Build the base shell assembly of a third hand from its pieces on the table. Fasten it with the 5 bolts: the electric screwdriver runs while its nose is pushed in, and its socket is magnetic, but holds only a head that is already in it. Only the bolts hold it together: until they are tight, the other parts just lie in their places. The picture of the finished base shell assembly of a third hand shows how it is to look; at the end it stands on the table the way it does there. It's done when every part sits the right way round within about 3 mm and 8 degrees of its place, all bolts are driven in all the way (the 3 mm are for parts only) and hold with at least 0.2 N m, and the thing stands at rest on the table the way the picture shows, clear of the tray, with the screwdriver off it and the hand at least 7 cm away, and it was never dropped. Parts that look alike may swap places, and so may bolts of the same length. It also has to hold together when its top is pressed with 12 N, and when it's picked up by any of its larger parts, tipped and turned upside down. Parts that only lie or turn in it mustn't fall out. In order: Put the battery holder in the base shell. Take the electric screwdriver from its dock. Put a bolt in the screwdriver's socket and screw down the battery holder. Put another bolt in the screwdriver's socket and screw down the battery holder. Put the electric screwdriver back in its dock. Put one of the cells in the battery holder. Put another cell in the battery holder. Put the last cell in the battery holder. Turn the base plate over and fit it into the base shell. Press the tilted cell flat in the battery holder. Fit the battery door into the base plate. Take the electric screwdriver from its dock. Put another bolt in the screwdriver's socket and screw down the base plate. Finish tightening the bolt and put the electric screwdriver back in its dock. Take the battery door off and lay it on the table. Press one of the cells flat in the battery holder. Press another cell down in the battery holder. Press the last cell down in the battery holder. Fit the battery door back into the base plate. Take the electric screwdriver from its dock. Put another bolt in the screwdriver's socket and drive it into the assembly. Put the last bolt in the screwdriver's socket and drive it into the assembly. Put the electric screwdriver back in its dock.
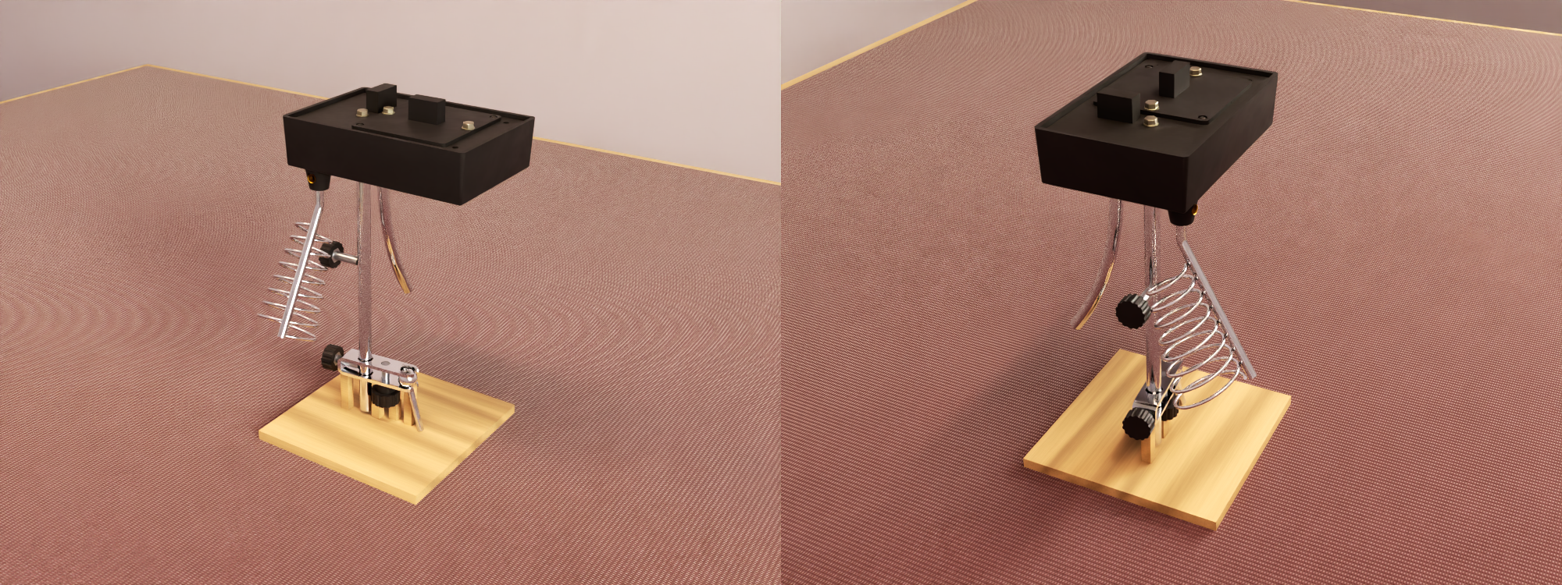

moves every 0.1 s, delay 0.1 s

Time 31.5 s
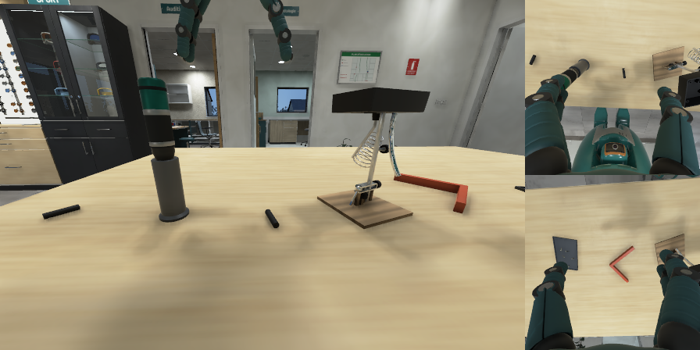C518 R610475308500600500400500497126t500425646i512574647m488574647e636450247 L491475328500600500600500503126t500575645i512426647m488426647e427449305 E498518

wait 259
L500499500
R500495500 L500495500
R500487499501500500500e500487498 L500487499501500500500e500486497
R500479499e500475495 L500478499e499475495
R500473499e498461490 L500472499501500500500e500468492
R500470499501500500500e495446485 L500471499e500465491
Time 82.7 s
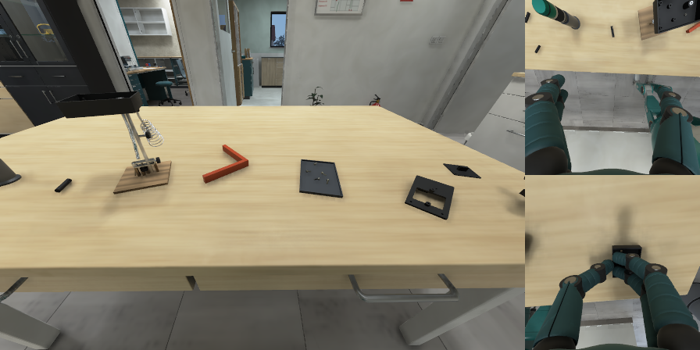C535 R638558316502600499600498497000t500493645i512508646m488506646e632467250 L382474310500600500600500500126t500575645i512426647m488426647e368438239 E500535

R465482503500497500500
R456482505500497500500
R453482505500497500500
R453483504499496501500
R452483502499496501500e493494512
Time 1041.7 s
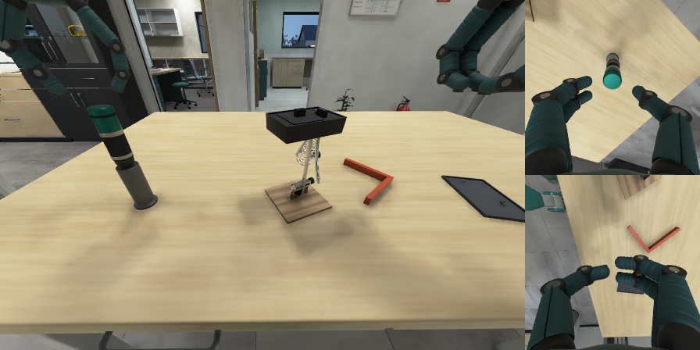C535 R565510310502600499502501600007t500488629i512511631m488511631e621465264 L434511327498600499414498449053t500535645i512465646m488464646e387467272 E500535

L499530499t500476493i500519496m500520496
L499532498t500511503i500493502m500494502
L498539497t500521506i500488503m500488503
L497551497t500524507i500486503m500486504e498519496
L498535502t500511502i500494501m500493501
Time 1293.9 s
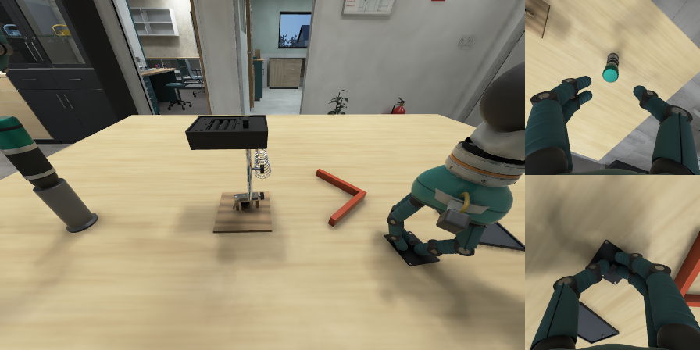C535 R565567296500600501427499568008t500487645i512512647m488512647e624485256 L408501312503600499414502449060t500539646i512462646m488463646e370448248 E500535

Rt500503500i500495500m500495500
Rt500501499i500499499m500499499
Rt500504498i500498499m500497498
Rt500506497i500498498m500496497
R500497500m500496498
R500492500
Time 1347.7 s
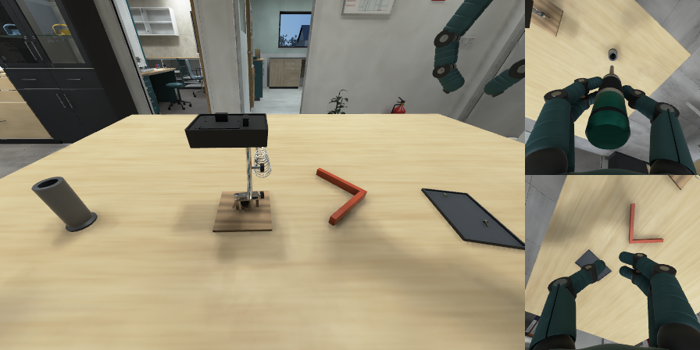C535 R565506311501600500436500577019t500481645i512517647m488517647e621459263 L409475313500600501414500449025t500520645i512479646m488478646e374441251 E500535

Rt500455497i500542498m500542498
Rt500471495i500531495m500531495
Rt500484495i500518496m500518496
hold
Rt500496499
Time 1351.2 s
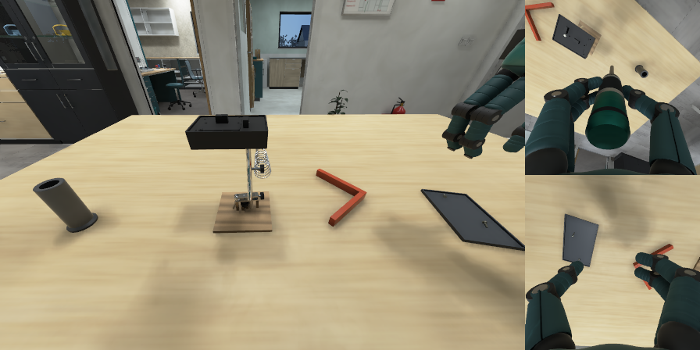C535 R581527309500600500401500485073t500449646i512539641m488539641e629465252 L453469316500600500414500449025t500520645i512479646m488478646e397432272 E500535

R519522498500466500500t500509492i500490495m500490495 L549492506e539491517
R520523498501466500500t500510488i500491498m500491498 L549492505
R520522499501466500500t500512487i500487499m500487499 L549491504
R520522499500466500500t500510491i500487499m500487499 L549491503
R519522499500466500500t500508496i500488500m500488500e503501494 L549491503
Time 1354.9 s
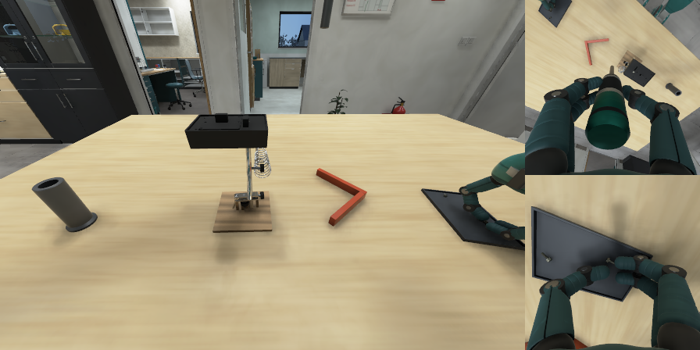C535 R610569307501600499523499403006t500488629i512511631m488511631e632478244 L519458322501600500414501449025t500520645i512479646m488478646e461425281 E500535

R500502500
R500502500
hold
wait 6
R499501500
R499502500
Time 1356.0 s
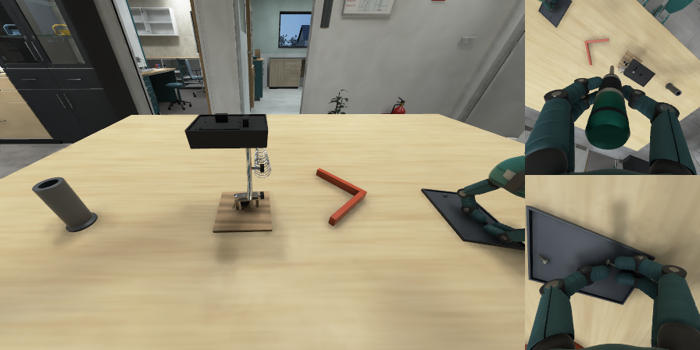C535 R610570307501600499523499403006t500488629i512511631m488511631e632479245 L519458322501600500414501449025t500520645i512479646m488478646e461425281 E500535

hold
R500502500t500506500i500495500m500495500
hold
Ri500495500
Rt500499500i500500501m500500501
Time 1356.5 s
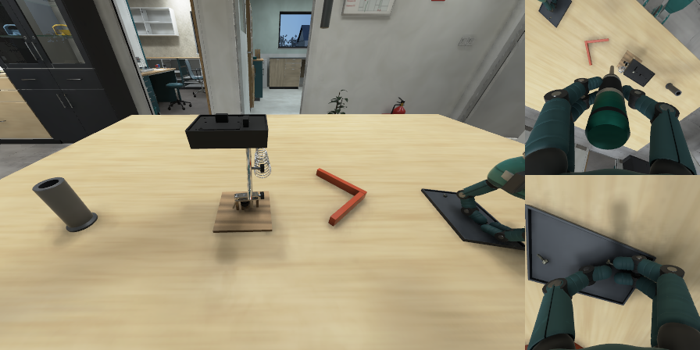C535 R609571308501600499523499403000t500492629i512508630m488508630e632480245 L519458322501600500414501449025t500520645i512479646m488478646e461425281 E500535

Rt500502499i500498499m500498499
Rt500504497i500496498m500496498
Rt500507496i500495497m500495497
Rt500505497m500496498
Rt500502499i500498500m500499500
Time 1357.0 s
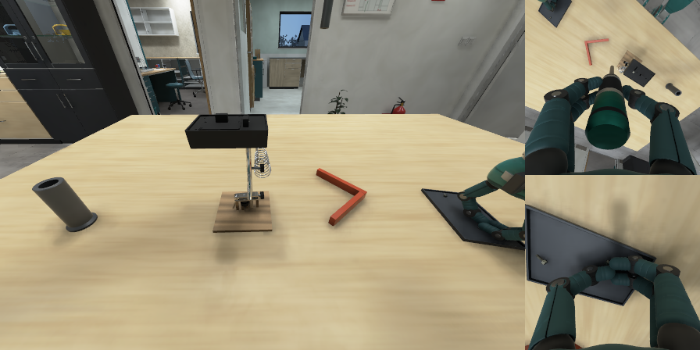C535 R609571307501600499523499403000t500495628i512505629m488505629e632480245 L519458322501600500414501449025t500520645i512479646m488478646e461425281 E500535

R500501499t500501500i500499501m500500501
hold
hold
R500502500
hold
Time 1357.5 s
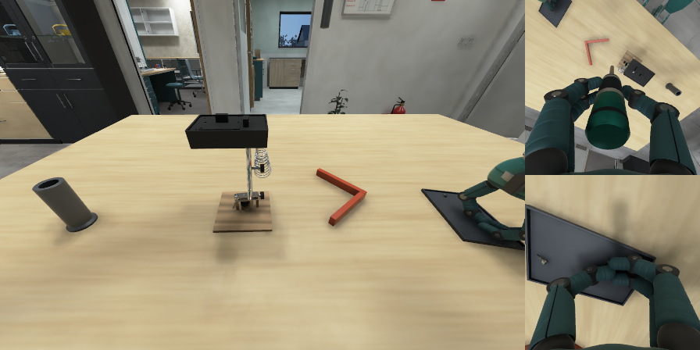C535 R609571307501600499523499403000t500495628i512504629m488504629e632480245 L519458322501600500414501449025t500520645i512479646m488478646e461425281 E500535

hold
hold
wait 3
Re500516492
R500501500
R501498499m500499500
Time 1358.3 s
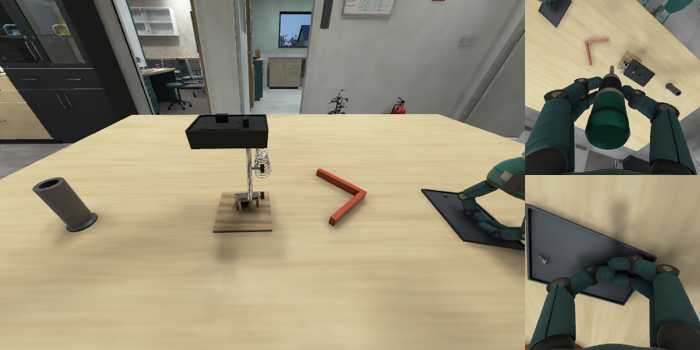C535 R609571308501600500523499403000t500495628i512504629m488504629e632482244 L519458322501600500414501449025t500520645i512479646m488478646e461425281 E500535

R500494499
R500490500
R500489500t500502499
R500492500
hold
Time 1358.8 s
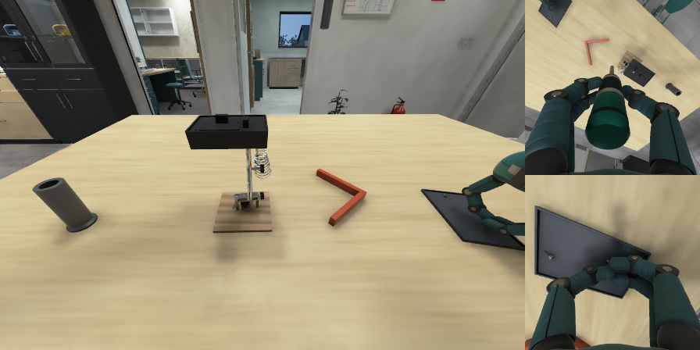C535 R609567307501600499523499403000t500495629i512504630m488504630e633482242 L519458322501600500414501449025t500520645i512479646m488478646e461425281 E500535

Ri500498499
hold
hold
hold
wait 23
R498499500499504501500
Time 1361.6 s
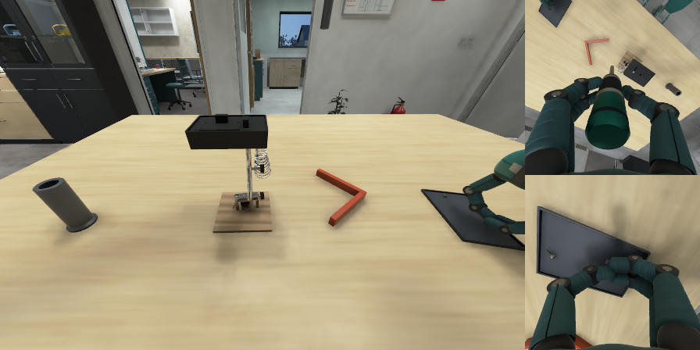C535 R609567307501600499523499403000t500495629i512504630m488504630e633481242 L519458322501600500414501449025t500520645i512479646m488478646e461425281 E500535

R494496501498510504500
R488492503496518506500
R484489504494525508500
R481488504493529510500
R480487503493530510500
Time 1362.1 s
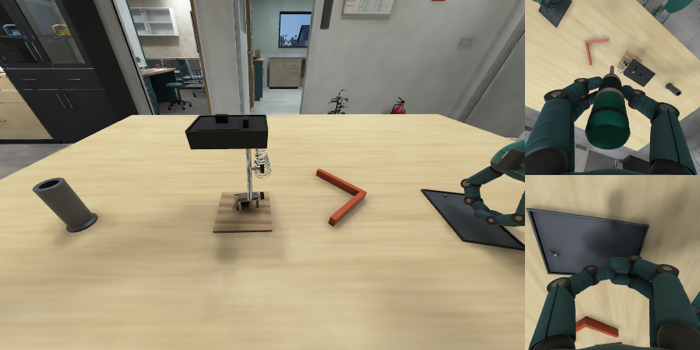C535 R603563309489599494493493401000t500495629i512504630m488504630e632482244 L519458322501600500414501449025t500520645i512479646m488478646e461425281 E500535

R479487503493531510500
R480488503492531510500
R480489502491530510500
R480488502490530510500
R479486503488529509500
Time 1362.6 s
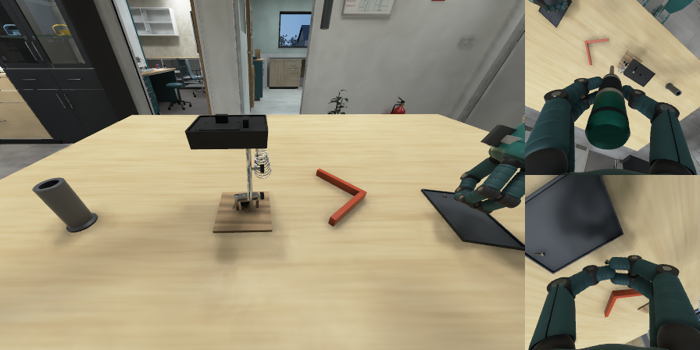C535 R591556310467594492442473423000t500495629i512504630m488504630e631483245 L519458322501600500414501449025t500520645i512479646m488478646e461425281 E500535

R480486504486528509500i500499500e497499506
R480486505484528509500 Lt500478491
R480487504483527509500
R480488503482526509500
R480487504481526509500
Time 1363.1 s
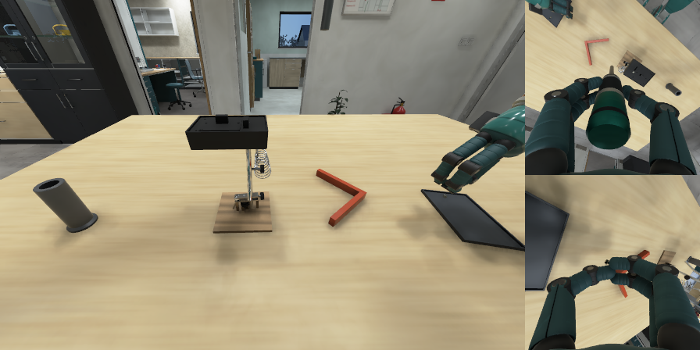C535 R580549312447584490420446473000t500495629i512504630m488504630e630484247 L519459322501600500414501449025t500520645i512479646m488478646e461425281 E500535

R480487504481525509500 Li500517494
R480487504480525509500 Lm500520492
R480487503478524508500 Lt500478491
R479488503477522508500e496501506 Li500516494
R478488504476520508500
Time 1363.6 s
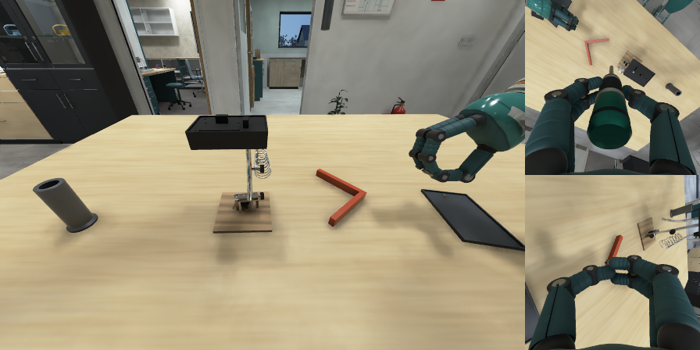C535 R568541314429570489431435533000t500495629i512504630m488504630e628486249 L519459322501600500414501449025t500521645i512479646m488478646e461425281 E500535

R479488504474519508500 L500499500i500516495
R479489503473518508500 Lt500479491
R479489503473518508500
R478488504473517508500e496503506
R478488504472516508500 Lm500519493
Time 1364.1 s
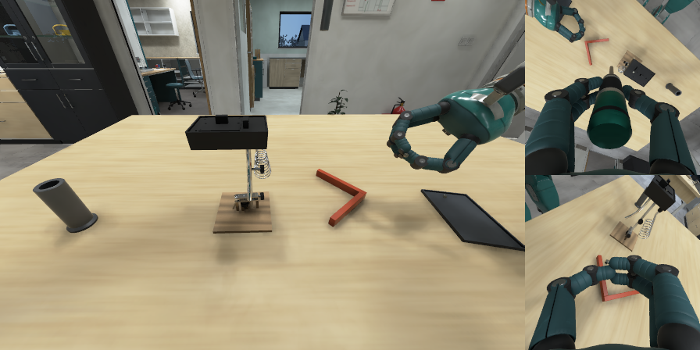C535 R556535316415551486461457581000t500495629i512504630m488504630e625489253 L519459322501600500414501449025t500521645i512479646m488478646e462425281 E500535

R479488503472515508500
R479487503471513508500e492516502
R479488503470511508500e488525502
R480488504469509508500e486525503
R480488504469508507500e485523504
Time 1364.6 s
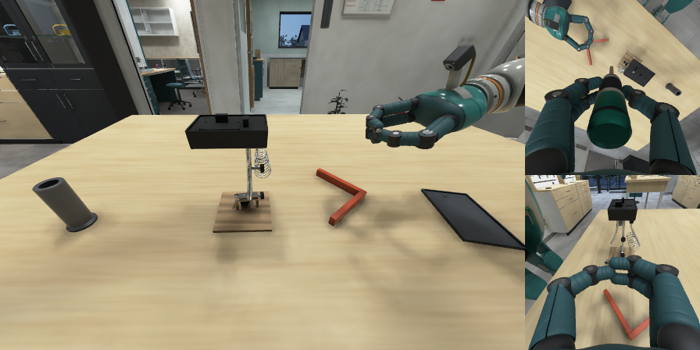C535 R544527319406530486487505599000t500495629i512504630m488504630e621495256 L519458322501600500414501449025t500521645i512479646m488478646e461425281 E500535

R479489504469506507500e482524503
R479489503468506508500e481526502
R479488503468506508500e482526499
R477488502469505508500e483524498
R474488502471505508500e484521497
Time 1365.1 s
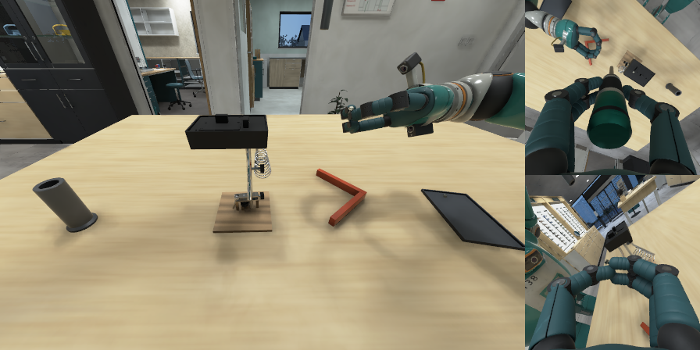C535 R532520321401507486493559580000t500495629i512504630m488504630e611508257 L519458322501600500414501449025t500521645i512479646m488478646e462425281 E500535

R473490501477504506500
R473492499488502503500
R478496498496501501500
R489498499
hold
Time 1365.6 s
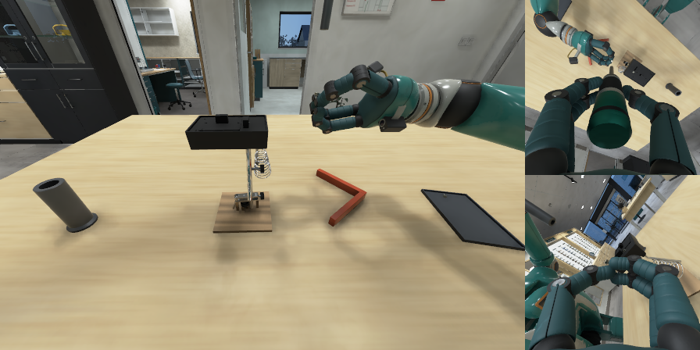C535 R519516321401497490491578562000t500495629i512504630m488504630e605515257 L519459322501600500414501449025t500521645i512479646m488478646e462425281 E500535

hold
hold
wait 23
L500500500500501500500
L500507500500505500500
L499517501499509500500
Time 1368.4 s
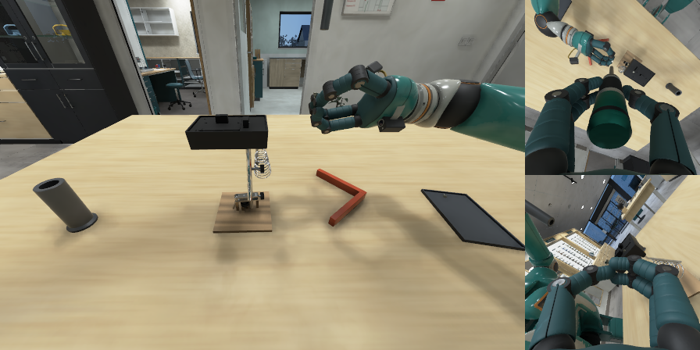C535 R519516321401497490491578562000t500495629i512504630m488504630e605515257 L519459322501600500414501450025t500521645i512479646m488478646e462425281 E500535

L498524502498512500500
L499526503498513500500
L500524502499513501500
L500521501499511501500e496508504
L500512500499506500500m500518493
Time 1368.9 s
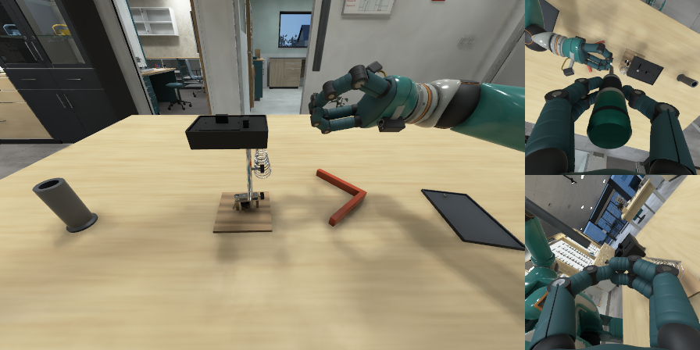C535 R519516321401497490491578562000t500495629i512504630m488504630e605515257 L519471323500600497405499469025t500521645i512479646m488478646e459432285 E500535

L499503500500502500500
hold
L500499500
hold
hold
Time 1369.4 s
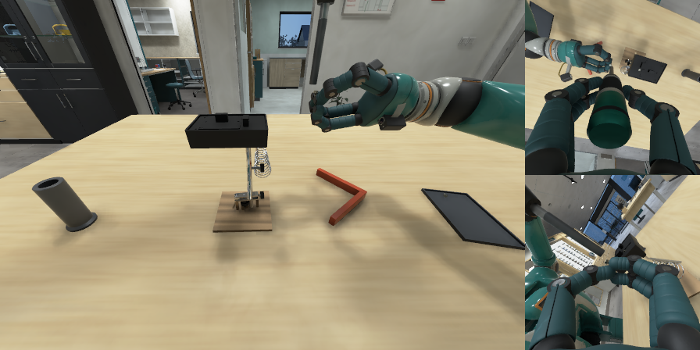C535 R519515321401497490491578562000t500495629i512504630m488504630e605515257 L519474323500600497403499475025t500521645i512479646m488478646e458433286 E500535

hold
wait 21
L501500499500495500500
L502501498500490500500
L502502497500492500500
L502502497
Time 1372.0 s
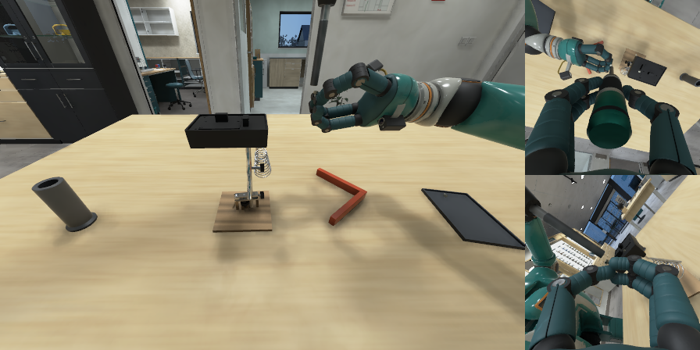C535 R519515321401497490491578562000t500495629i512504630m488504630e605515257 L519474323500600497405499468025t500521645i512479646m488478646e458433286 E500535

R500499500 L501502498
L500502500
L500501501
hold
L500500500
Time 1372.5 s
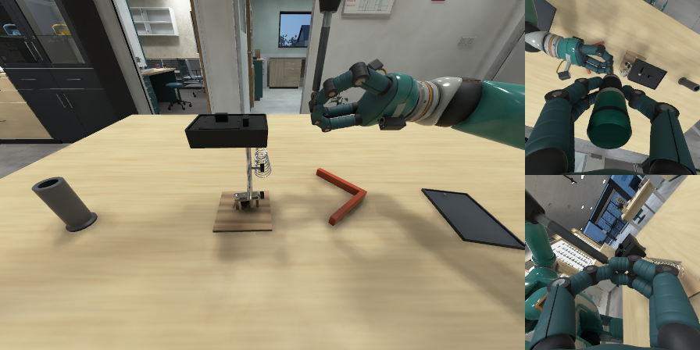C535 R519515321401497490491578562000t500495629i512504630m488504630e605515257 L520476322500600497406499465025t500521645i512479646m488478646e458434286 E500535

hold
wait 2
L500500499
L501500500
hold
L500500500
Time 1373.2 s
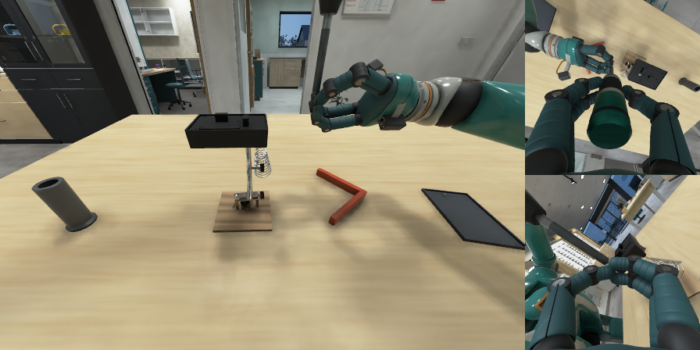C535 R519515321401497490491578562000t500495629i512504630m488504630e605515257 L520476322500600497406499465025t500521645i512479646m488478646e458434286 E500535

hold
L500501499
hold
Lm500518494
L500498500
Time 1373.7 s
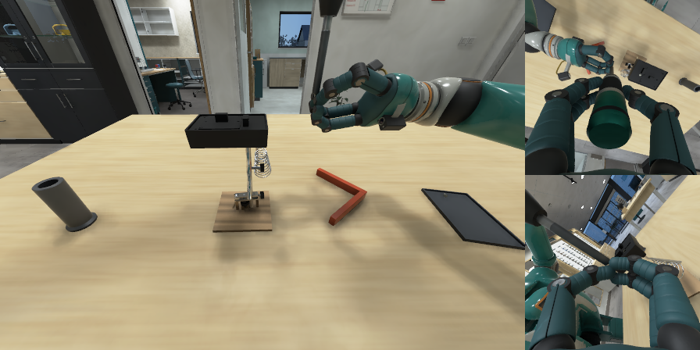C535 R519515321401497490491578562000t500495629i512504630m488504630e605515257 L520477322500600497406499465025t500521645i512479646m488478646e458434286 E500535

L500496500
L500494499
L500493499
L500492500
L500491500
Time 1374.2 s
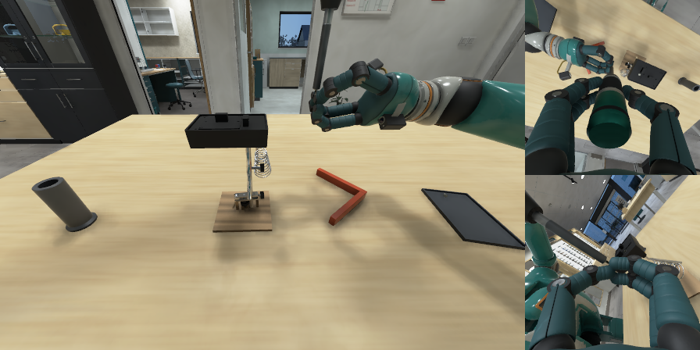C535 R519515321401497490491578562000t500495628i512504630m488504630e605515257 L520475322500600497406499465025t500521645i512479646m488478646e458433286 E500535

R500501500i500499499 L500493500
Rt500501500
hold
hold
hold
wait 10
